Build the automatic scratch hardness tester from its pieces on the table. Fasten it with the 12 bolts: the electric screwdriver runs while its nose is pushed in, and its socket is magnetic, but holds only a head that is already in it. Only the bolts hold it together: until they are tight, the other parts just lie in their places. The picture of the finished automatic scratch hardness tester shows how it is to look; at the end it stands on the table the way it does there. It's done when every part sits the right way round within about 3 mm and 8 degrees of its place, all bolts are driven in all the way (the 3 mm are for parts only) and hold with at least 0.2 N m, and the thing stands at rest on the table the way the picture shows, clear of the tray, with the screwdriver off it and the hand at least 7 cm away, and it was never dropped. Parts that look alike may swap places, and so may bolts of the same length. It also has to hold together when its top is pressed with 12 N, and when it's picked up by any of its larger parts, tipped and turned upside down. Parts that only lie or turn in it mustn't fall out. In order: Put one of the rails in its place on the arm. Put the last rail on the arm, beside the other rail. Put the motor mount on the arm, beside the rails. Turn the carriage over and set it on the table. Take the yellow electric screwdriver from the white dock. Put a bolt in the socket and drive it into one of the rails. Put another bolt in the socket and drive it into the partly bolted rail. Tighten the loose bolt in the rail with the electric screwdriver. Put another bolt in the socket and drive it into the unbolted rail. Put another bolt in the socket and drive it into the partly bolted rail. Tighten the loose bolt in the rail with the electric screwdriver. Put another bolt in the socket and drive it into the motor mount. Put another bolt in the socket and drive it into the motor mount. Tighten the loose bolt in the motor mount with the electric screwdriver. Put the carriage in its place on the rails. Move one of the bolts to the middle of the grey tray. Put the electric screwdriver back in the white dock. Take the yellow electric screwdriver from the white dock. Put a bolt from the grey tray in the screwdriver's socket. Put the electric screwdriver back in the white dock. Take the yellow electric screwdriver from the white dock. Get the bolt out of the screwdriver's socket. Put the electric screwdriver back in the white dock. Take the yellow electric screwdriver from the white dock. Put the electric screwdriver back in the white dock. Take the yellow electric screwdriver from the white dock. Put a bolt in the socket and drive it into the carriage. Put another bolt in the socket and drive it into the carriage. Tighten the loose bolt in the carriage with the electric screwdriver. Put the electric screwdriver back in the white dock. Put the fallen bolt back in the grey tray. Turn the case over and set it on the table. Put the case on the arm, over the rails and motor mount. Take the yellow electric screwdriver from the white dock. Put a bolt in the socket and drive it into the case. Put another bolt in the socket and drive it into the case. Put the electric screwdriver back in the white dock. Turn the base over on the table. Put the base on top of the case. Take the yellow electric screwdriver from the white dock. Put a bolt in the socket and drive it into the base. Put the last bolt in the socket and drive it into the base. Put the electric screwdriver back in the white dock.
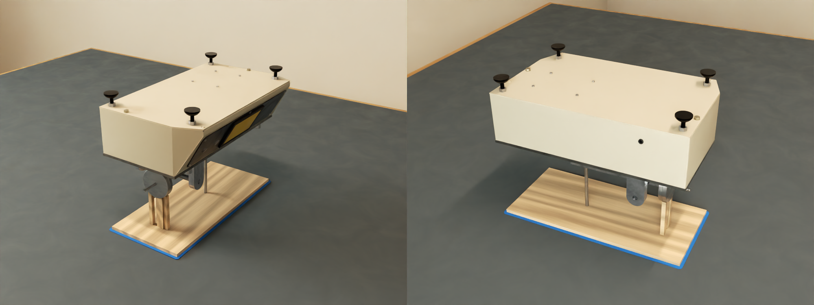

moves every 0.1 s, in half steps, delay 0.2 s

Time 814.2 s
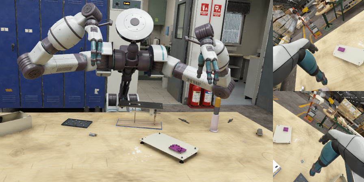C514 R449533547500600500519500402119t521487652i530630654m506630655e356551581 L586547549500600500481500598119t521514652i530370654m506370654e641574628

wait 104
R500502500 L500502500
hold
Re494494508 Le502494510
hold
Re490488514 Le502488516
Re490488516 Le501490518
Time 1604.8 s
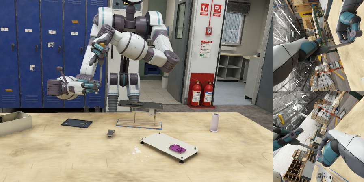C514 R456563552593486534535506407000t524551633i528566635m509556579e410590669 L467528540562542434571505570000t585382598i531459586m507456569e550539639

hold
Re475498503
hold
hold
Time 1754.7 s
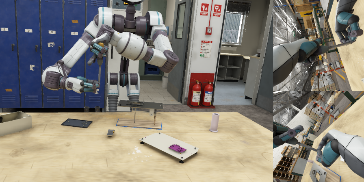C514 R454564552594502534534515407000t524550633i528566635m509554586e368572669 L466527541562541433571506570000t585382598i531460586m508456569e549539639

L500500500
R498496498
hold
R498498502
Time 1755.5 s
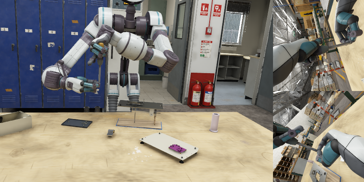C514 R454564552594502534534515407000t524550633i528566635m509554586e368572669 L466528541562541433571507570000t585382598i531460586m508456569e549539639

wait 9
R500496500
R500494500
R500492500t502503498
Ri500497498
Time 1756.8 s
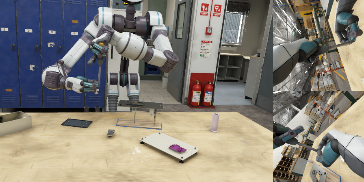C514 R454564552594502534534515407000t524550633i528566635m509554586e368572669 L466528541562541433571507570000t585382598i531460586m508456569e549539639

R498494500t503504498m500500499
R498494500t503505498i500496498m500500498
R500492502t503503499i500498499
R500494502m499500500
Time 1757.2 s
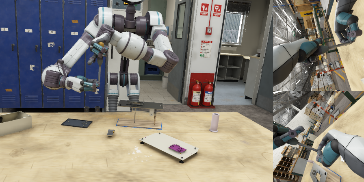C514 R454563552594502534534515407000t523550633i528566635m509554585e368572668 L466527541562542433571507570000t585382598i531460586m508456569e549539639

Rm500500501
R500494500
hold
R500494500
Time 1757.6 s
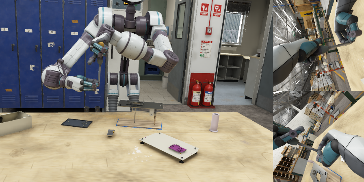C514 R454562552594502534534515407000t523551633i528566636m509554585e368571669 L466527541562542433571507570000t585382598i531460586m507456569e549539639

R500494500
Rt504503498i501497498
Rm500500501
R500494500
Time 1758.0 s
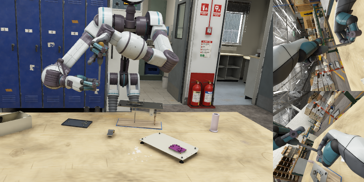C514 R454562552594502534534515407000t522551633i528567636m509555585e368571669 L466527541562542434571507570000t585382598i531460586m507456569e549539639

hold
hold
hold
hold
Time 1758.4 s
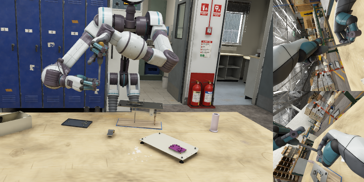C514 R454562552594502534534515407000t522550633i528567635m509554586e368571668 L466527541562542434571507570000t585382598i531460586m507456569e549539639

hold
hold
hold
Re556540505
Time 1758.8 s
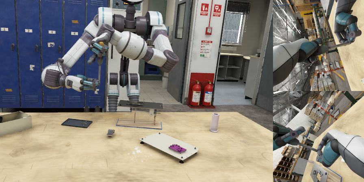C514 R454562552594502534534515407000t522550633i528567635m509554586e368571668 L466527541562542434571507570000t585382598i531460586m507456569e549539639

hold
hold
hold
hold
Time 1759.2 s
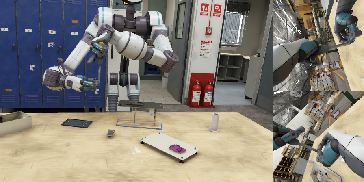C514 R454562552594502534533515407000t522550633i528567635m509554586e375577669 L466527541562542434571507570000t585382598i531460586m507456569e549539639

Rm500500499
R502500500t505505498m500500497
R502506498m500500496
R502516498t504504499
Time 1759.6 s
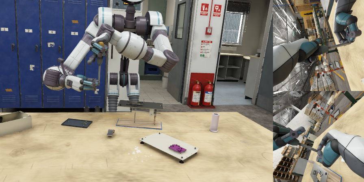C514 R454562552594502534534515407000t522550633i528567635m509555585e375576669 L466527541562542434571507570000t585382598i531460586m507456569e549539639

R502524498t504502499i500498499m500501498
R500530500
R500530502t502501499m500500501
R500524502t500501499
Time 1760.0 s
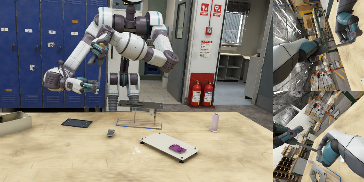C514 R454565551594502534534514407000t524551633i528567635m509555582e376577669 L466528541562541433571506570000t585382598i531460586m508456569e549539639

R502516500m500499502
Ri500499499m500500502 L500498502500500500500
Rm500500502
Rm500500502
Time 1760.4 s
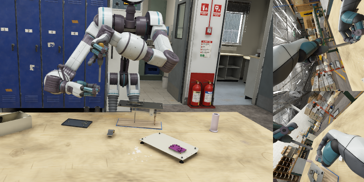C514 R454570552594502534534515407000t525550633i528566635m509554583e377578670 L466528541562540433571506570000t585382598i531460586m508456569e549539639

L500498500
Rm500500501
Rm500500501
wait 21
Rt499501500
hold
hold
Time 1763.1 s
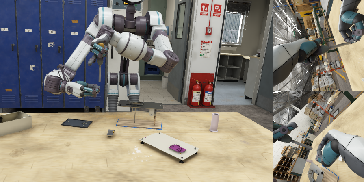C514 R454570552594502534534515407000t525550633i528567635m509554586e377578670 L466528541563540433571506570000t585382598i531460586m508456569e549539639

hold
hold
hold
hold
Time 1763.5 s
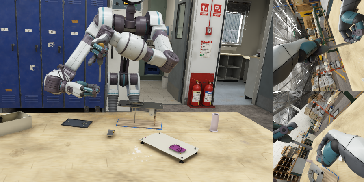C514 R454570552594502534534515407000t524550633i528567635m509554586e377578670 L466528541563540433571506570000t585382598i531460586m508456569e549539639

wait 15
Rt500501499
hold
hold
Ri500499500
hold
hold
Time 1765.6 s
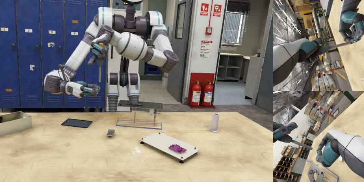C514 R454570552594502534534515407000t524550633i528567635m509554586e377578670 L466528541563540433571506570000t585382598i531460586m508456569e549539639

hold
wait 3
Rt500502499i500498499m500500501
R500496502t501504498i501496498m499500500
R498492502t501507496i501493496m500500498
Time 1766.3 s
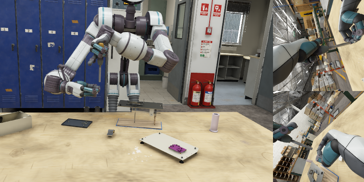C514 R454570552594502534534515407000t524550633i528567635m509554586e377578670 L466528541563540433571506570000t585382598i531460586m508456569e549539639

R498488502t501508496m500500496
R500484502
R502482502m500500496
R502482502
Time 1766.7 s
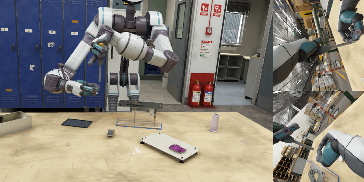C514 R454568552594502534534514407000t524550633i528566635m509554584e377578670 L466528541563540433571506570000t585382598i531460586m508456569e549539639

R500486502m500501497
R500490500
R500494500m500501498
R500494500
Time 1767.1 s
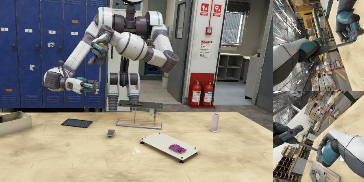C514 R454564552594502534534515407000t524551633i528566635m509555580e376577670 L466528541563540433571506570000t585382598i531460586m508456569e549539639

hold
R498496500
Rt502508496
R497496504
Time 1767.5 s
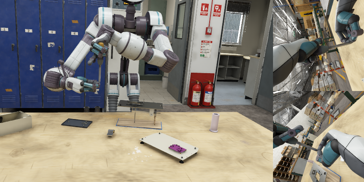C514 R454564552594502534534515407000t523551633i528566635m509556578e376577670 L466527541562541433571506570000t585382598i531460586m508456569e549539639

hold
R501496504
hold
R504498501t502507496
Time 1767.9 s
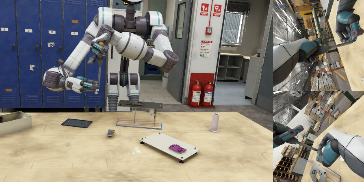C514 R454564553594502534534515407000t523551633i528566635m509556578e375577670 L466527541562541433571507570000t585382598i531460586m508456569e549539639

R505498497
R503498494
R501496496
Rt502505497i501495497m500500501
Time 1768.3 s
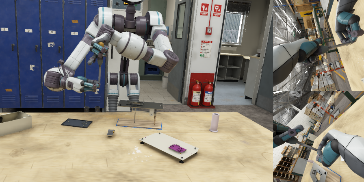C514 R455564552594502534534515407000t523551633i528566635m509556578e376577670 L466527541562541433571506570000t585382598i531460586m508456569e549539639

R498498500t502502499i500498499m500500502
R496498501m500499504
Rm500499505
R497500504m500499505
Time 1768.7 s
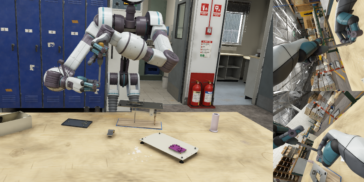C514 R454563552594502534534514407000t523551633i528567635m509556580e376577669 L466527541562541433571506570000t585382598i531460586m508456569e549539639

R500498502
hold
Rm500500501
hold
hold
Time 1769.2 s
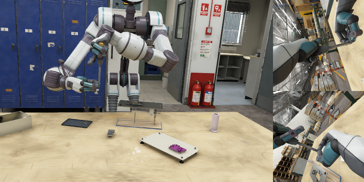C514 R454563552594502534534515407000t523551633i528567635m509554585e375577670 L466527541562541433571506570000t585382598i531460586m508456569e549539639

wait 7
Rt503503499
R500496500
R500494500
R500492500i501497498
hold
R500494502
Rt503502498
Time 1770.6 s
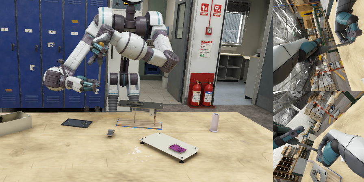C514 R454563552594502534534515407000t523551633i528567636m509554586e375577670 L466527541562541433571507570000t585382598i531460586m507456569e549539639

R500494502t503503498i500496498
Rm500500499
R500494500t503504498i500495498m500500498
Ri501495498
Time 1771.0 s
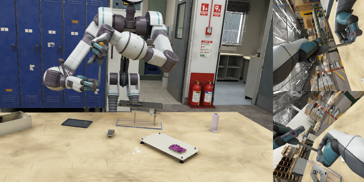C514 R454562552594502534534515407000t523551633i528567635m509554586e375577670 L466527541562542433571506570000t585382598i531460586m507456569e549539639

R500494500t504505497m500501498
Ri501495497m500501498
hold
R500494500m500500498
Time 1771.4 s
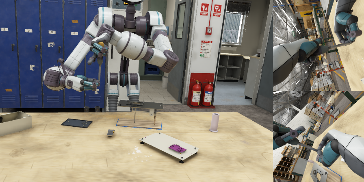C514 R454562552594502534534515407000t522551633i528567636m509555583e375577670 L466527541562542434571506570000t585382598i531460586m507456569e549539639

Rt504504498i501496498m500500499
Rt502502499i500497499m500500501
Rm500499503
R500494502
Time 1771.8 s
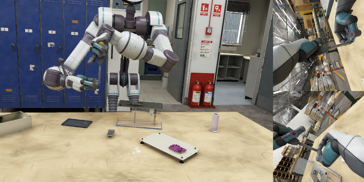C514 R454562552594502534534515407000t524551633i528567635m509555581e375577670 L466527541562542434571507570000t585382598i531460586m507456569e549539639

Rt502503498m500499503
hold
R500496500t501503499i501496498
hold
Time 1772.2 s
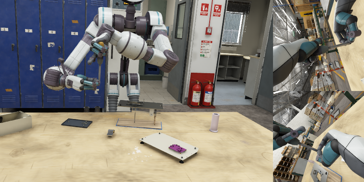C514 R454561553594502534534515407000t524551633i527567636m509554585e375577670 L466527541562542434571506570000t585382598i531460586m507456569e549539639

Re537520499
Rt501503498
hold
hold
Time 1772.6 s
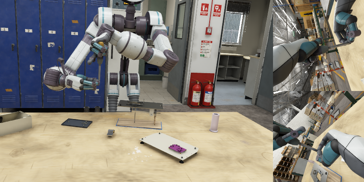C514 R454561552594502534534515407000t524551633i528567636m509554586e378578670 L466527541562542434571507570000t585382598i531460586m507456569e549539639

hold
hold
R500498500
R500502498m500501499
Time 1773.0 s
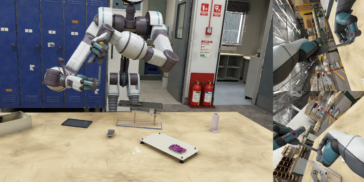C514 R454561552594502534534515407000t524551633i528567636m509554586e380579670 L466527541562542434571506570000t585382598i531460586m507456569e549539639

R502512498m500501498
R502520500m500501497
R500528500
R500532500i500497499
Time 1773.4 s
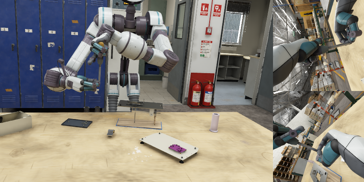C514 R454563552594502534534514407000t524551633i528566636m509555584e380580670 L466527541562542434571506570000t585382598i531460586m507456569e549539639

R500528502t500502499i500498499m500500501
R500518502m500499502
Rm500499503
hold
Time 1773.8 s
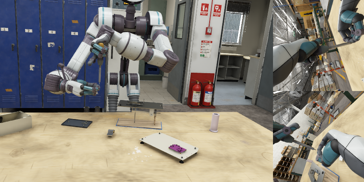C514 R454569552594502534534514407000t524551633i528565635m509555583e382581671 L466528541563540433571506570000t585382598i531460586m508456569e549539639

hold
Rm500500501
R500500500
hold
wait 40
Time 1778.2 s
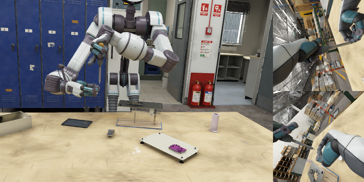C514 R454569552594502534534515407000t524551633i528565635m509554586e382581671 L466528541563540433571506570000t585382598i531460586m508456569e549539639

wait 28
R497498504497498506500t500501499i500501500m500500501 L507502505
R494494511493494513500t500498499i499503500m500500503 L520510512
R488486522489490526500t500496500i499505501 L542520524
R481480533482486541500t500495501i499505501m500500503 L562528537e566526525
R478474541476482552500t500496501m500500503 L579534546
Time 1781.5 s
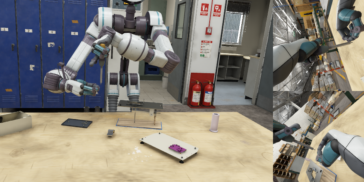C514 R453569554593509537535514407000t524550633i528567635m509554588e380580670 L469529542562540433571506570000t585382598i531460586m508456569e551540640

R479474547472478558500 L586536551
R477472546469478557500m500500503 L590538552e590528552
R476474548467478557500 L590540552
R478478549465478554500 L587540554
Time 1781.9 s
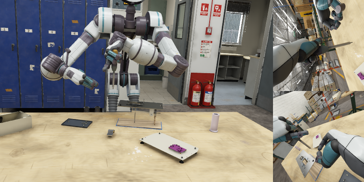C514 R448566563576549542542512410000t524546634i527571636m509554591e365569668 L485537552562540433571507570000t585382598i531460586m508456569e567547647

R480480551463478552500 L585538553
R480478551461478552500 L583538553e584516563
R482478551460478551500 L583540553
R482484550458478547500 L578544548
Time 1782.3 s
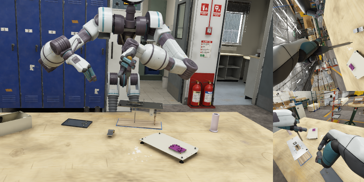C514 R442563573543584533552507415000t524546634i527571636m509554593e351556669 L503545563562540433572507570000t585382598i531460586m508456569e586553660

R480486549459480543500 L574546541e567508566
R482488541467484534500 L555542531
R488490528477488524500 L533532519
R493496515488492512500 L515520509
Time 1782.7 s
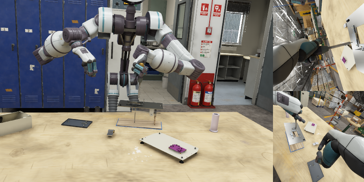C514 R436560582508599509562501422000t524546634i527571636m509554593e340546672 L520554573562540433571507570000t585382598i531460586m508456569e602555675

R495500505495496505500
R498500500
hold
hold
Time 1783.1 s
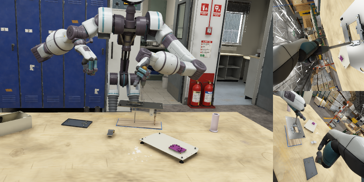C514 R435559585500600500566500425000t524546634i527571636m509554593e336542675 L522558575562540433571506570000t585382598i531460586m508456569e607556680

hold
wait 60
L500500500
L502504500
L504508499
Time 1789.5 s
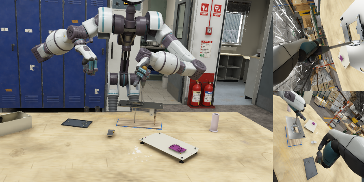C514 R435559585500600500566500425000t524546634i527571636m509554593e336542675 L523558575563540433571506570000t585382598i531460586m508456569e607556680

L506510499
L504508501500500500500
L502508500
L502506500
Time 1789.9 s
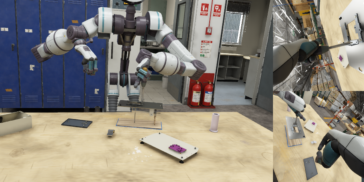C514 R435559585500600500566500425000t524546634i527571636m509554593e336542675 L524560574563540433571506570000t585382598i531460586m508456569e607556681

L500506500
hold
L500504500
hold
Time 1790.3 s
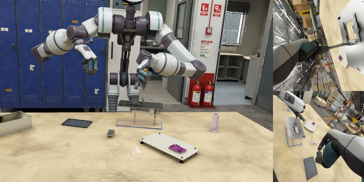C514 R435559585500600500566500425000t524546634i527571636m509554593e336542675 L524561574563540433571506570000t585382598i531460586m508456569e607557682

hold
hold
hold
hold
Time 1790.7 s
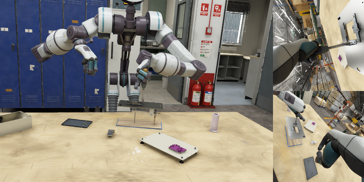C514 R435559585500600500566500425000t524546634i527571636m509554593e336542675 L524561574562540433571507570000t585382598i531460586m508456569e607557682

hold
hold
hold
hold
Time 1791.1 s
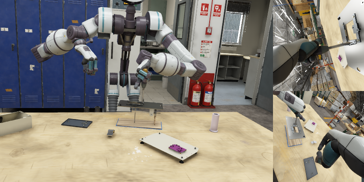C514 R435559585500600500566500425000t524546634i527571636m509554593e336542675 L524561574562541433571507570000t585382598i531460586m508456569e607557682

hold
hold
hold
hold
hold
